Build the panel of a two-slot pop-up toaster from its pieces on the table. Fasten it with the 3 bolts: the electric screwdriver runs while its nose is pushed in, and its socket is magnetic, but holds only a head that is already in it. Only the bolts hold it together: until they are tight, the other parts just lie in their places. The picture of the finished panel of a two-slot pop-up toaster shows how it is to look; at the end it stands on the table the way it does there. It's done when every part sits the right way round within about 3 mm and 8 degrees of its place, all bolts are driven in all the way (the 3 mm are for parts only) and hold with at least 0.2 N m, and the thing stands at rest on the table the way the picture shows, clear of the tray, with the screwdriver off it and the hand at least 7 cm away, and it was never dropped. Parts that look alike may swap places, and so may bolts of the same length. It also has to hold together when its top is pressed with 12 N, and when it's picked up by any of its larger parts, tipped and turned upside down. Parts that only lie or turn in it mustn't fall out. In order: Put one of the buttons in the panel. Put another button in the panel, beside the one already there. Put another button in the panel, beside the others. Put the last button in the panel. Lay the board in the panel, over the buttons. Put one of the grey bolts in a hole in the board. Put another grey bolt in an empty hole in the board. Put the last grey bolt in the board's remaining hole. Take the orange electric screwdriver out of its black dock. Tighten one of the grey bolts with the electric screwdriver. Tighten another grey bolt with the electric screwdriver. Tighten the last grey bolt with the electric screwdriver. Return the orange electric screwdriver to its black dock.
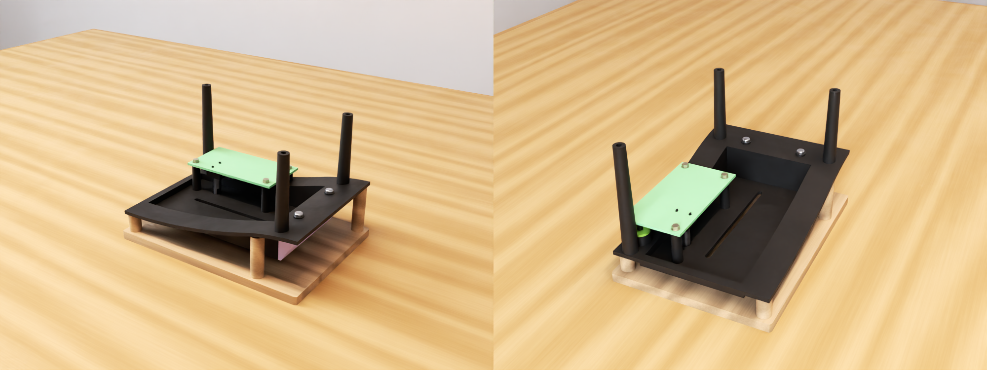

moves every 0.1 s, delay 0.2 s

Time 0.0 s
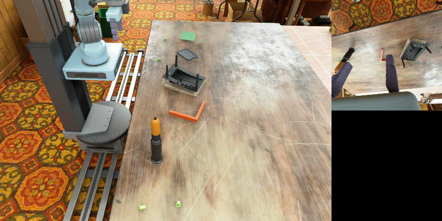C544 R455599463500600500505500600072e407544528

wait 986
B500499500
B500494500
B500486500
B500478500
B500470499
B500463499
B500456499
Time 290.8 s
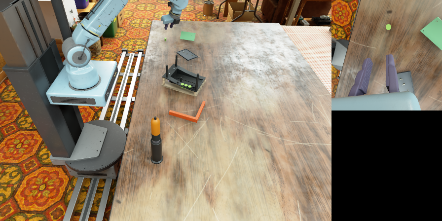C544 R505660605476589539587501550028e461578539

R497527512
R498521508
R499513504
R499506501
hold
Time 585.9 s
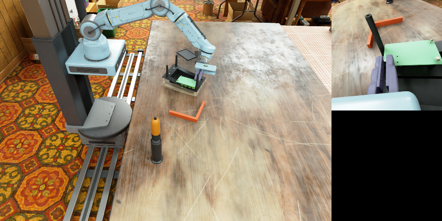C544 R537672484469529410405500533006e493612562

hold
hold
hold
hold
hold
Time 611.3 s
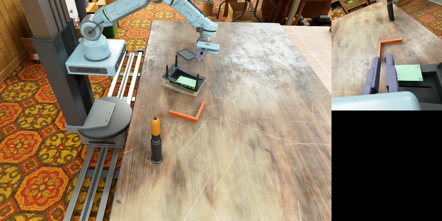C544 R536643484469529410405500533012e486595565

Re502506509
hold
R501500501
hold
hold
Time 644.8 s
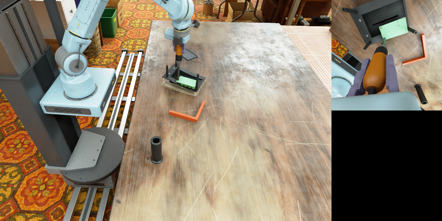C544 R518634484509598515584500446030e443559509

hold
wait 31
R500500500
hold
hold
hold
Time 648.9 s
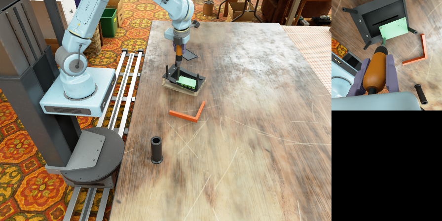C544 R518634484509598515584500446030e443559509

hold
hold
hold
hold
hold
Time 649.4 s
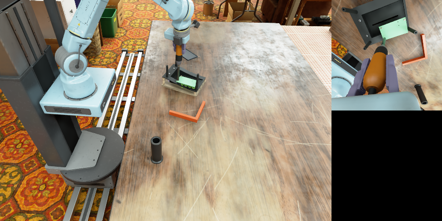C544 R518634484509598515584500446030e443559509

hold
hold
hold
hold
hold
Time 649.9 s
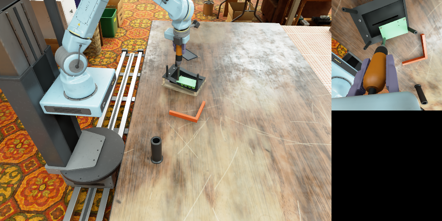C544 R518634484509598515584500446030e443559509

hold
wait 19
R500500501
R500503501
R500505500
R500506500
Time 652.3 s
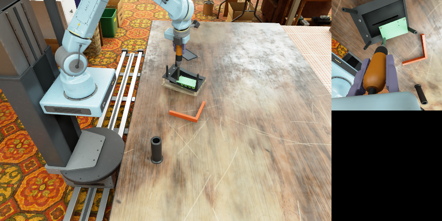C544 R518635484509598515584500446030e443559510

hold
hold
hold
R500504500
R500505501
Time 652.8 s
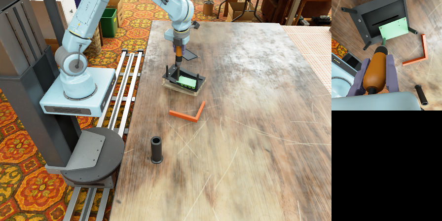C544 R518635484509598515584500446030e443559510

hold
hold
R500504500
R500505500
hold
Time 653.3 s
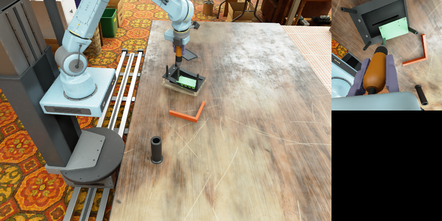C544 R518636484509598515584500446030e444560510

hold
hold
hold
R500505501
hold
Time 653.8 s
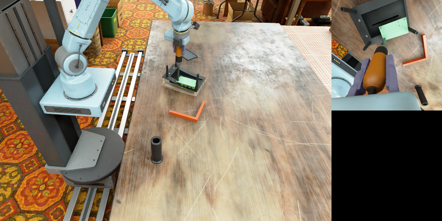C544 R518636484509598515584500446030e444560510

hold
hold
R500505500
hold
hold
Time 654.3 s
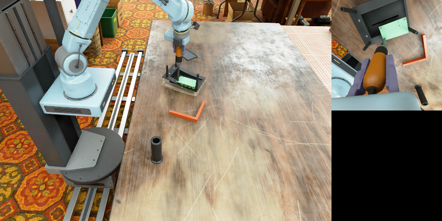C544 R518636484509598515584500446030e444560510

hold
hold
R500505501
hold
hold
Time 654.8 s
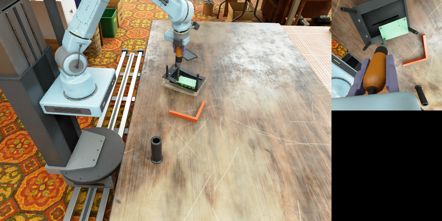C544 R518636484509598515584500446030e444560510

R500505500
hold
hold
R500505501
hold
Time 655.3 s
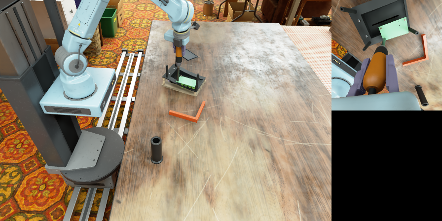C544 R518636484509598515584500446030e444560510

hold
R500505500
hold
hold
R500505501
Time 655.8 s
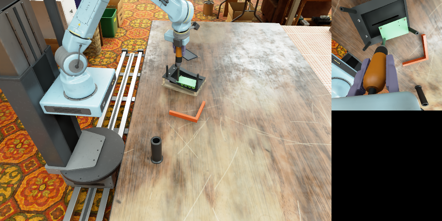C544 R518637484509598515584500446030e444560510

hold
hold
hold
R500506500
hold
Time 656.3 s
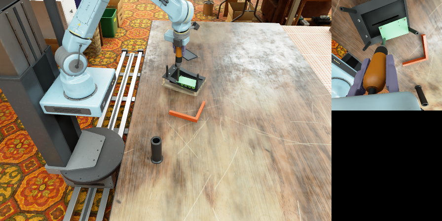C544 R518637484509598515584500446030e444560510

R500505500
hold
hold
hold
hold
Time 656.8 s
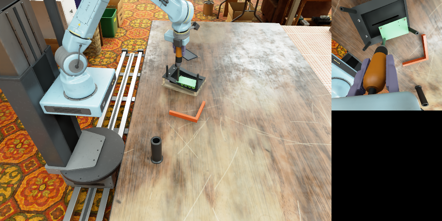C544 R518637484509598515584500446030e444560510

hold
hold
hold
hold
hold
R500506501
hold
R500505501
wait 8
Re490481452
hold
R500505500
hold
hold
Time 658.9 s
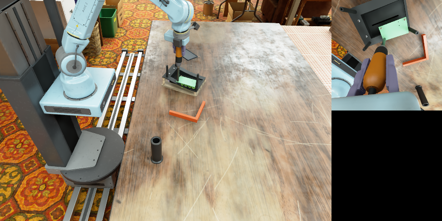C544 R518637484509598515584500446030e441555498

hold
hold
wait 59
R500502501499500500500
R501499504497500501500
R503500508494500502500
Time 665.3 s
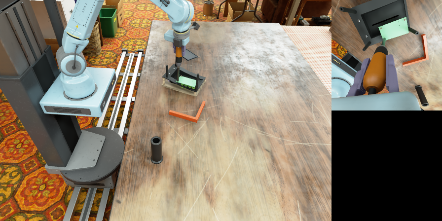C544 R518636484509599514584500446030e441555498

R504502512491500503500
R504503514490500503500
R504504514490500503500
R504504513490500503500
R504504513490500503500
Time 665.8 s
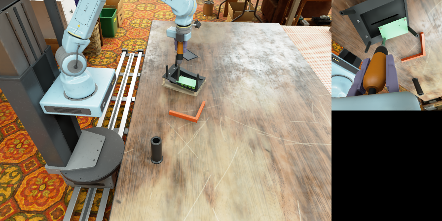C544 R520636490504600498585496447030e442558506

R503504513490500503500
R504503512491500503500
R504501511492500502500
R503496509494500501500
R503486507
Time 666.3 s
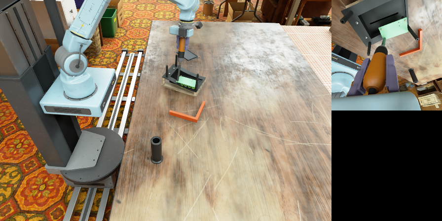C544 R522637497498598481585491448030e445563516

R501479501503500499500
R498478491514500496500
R496483482523500493500
R495491479524500492500
R497500483519500494500
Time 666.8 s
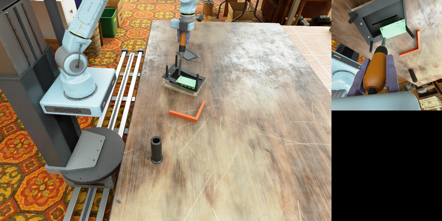C544 R522629495504600497584495447030e442558508

R499508491510500497500
R500510497
R499506501
hold
hold
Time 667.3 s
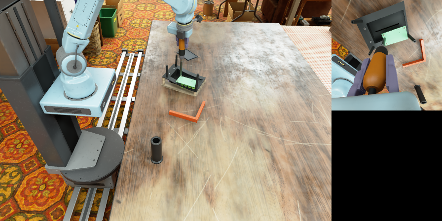C544 R521631490510599514584500446030e441555500

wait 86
R500500500
R501501502
R502501503
R502501504
R501502504
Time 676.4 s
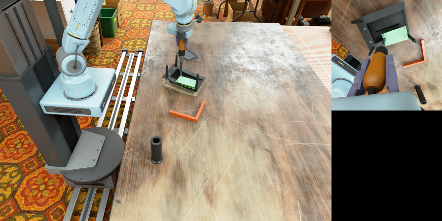C544 R522632491510599514584500446030e441556501

R502502504
R502502503
R501503502
R500503501
R500503500
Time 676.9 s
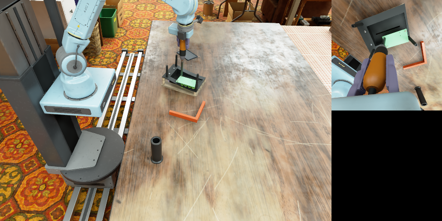C544 R522633493510599514584500446030e442556502

R499502500
R500499500
hold
hold
hold
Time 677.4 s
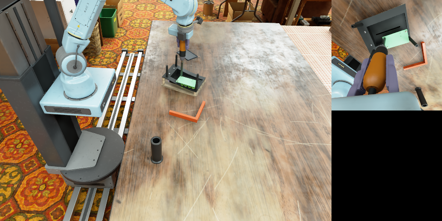C544 R522634493509599514584500446030e442556502

hold
hold
hold
hold
hold
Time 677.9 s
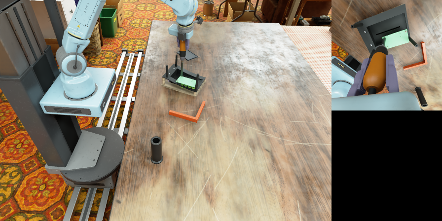C544 R522634493510599514584500446030e442556502

hold
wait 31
R500501500
R499503500
R499505500
R499505500
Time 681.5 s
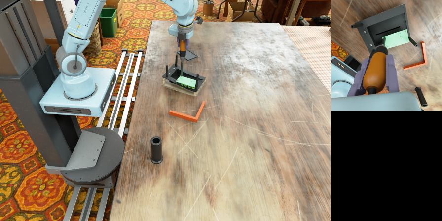C544 R522634493510599514584500446030e442556502

R500505500
hold
hold
R500504500
R500505500
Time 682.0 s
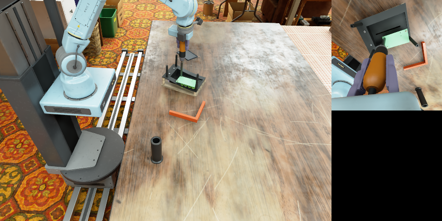C544 R522635493510599514584500446030e443557502

hold
hold
R500504501
hold
R500505500
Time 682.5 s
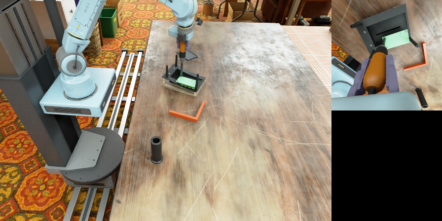C544 R522635492509598514584500446030e443557502

hold
hold
R500504501
R500505501
hold
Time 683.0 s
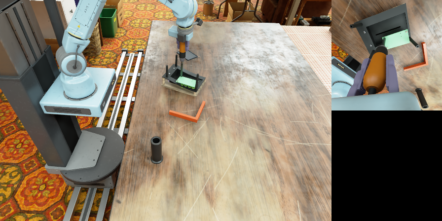C544 R522636492510598514584500446030e443557502

R500505500
hold
hold
hold
R500505500
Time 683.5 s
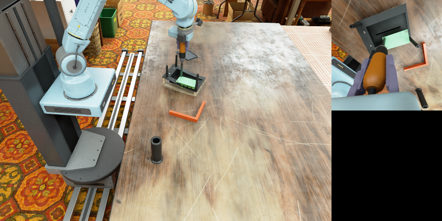C544 R522636492510598514584500446030e443557502

hold
hold
R500505501
hold
hold
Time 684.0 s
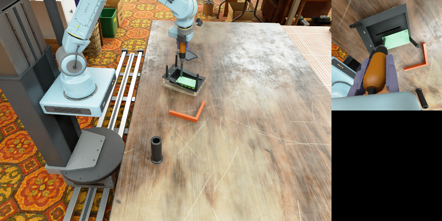C544 R522636492510598515584500446030e443557502

R500506500
hold
R500505500
hold
hold
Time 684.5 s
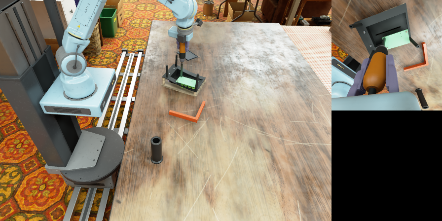C544 R522636492510598515584500446030e443557502

hold
hold
R500505500
hold
R500505501
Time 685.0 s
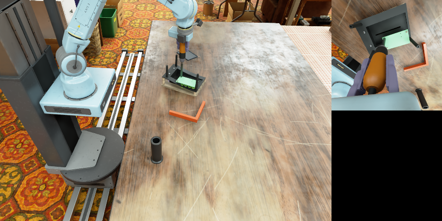C544 R522636492510598514584500446030e443557502

hold
R500506500
hold
R500505500
hold
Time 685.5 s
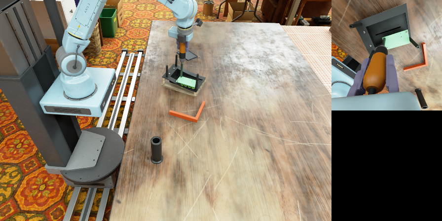C544 R522636492509598515584500446030e443557502

hold
hold
hold
hold
R500506500
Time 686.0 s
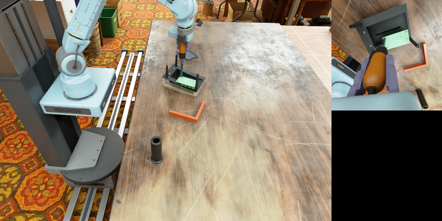C544 R522636492510598515584500446030e443557502

hold
hold
R500505501
hold
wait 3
R500506500
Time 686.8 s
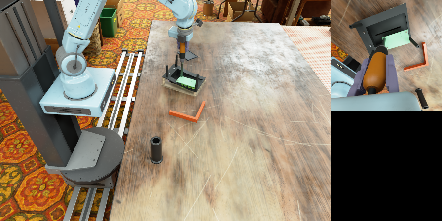C544 R522636493509599514584500446030e443557502

hold
R500505500
hold
hold
hold
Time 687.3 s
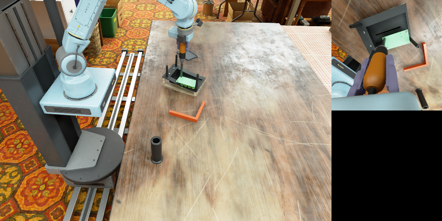C544 R522636492509598515584500446030e443557502

hold
hold
hold
Re499496484
hold
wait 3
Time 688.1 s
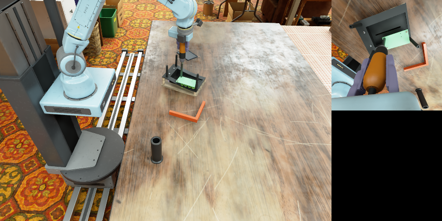C544 R522636492510598515584500446030e443556498

hold
hold
hold
hold
hold
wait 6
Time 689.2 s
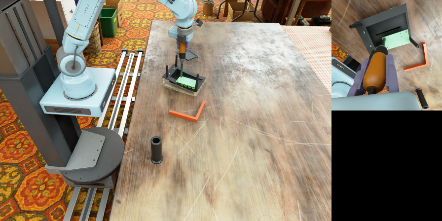C544 R522636492510598514584500446030e443556498

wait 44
R500501499
R501499498502500501500
R503500493505500503500
R506502490508500505500
R506503488510500505500
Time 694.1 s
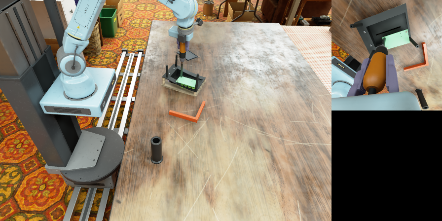C544 R523636491508598518584503446030e444556496

R506503488510500505500
R506504488510500505500
R507504487509500505500
R506505487509501504500
R506504488509501504500
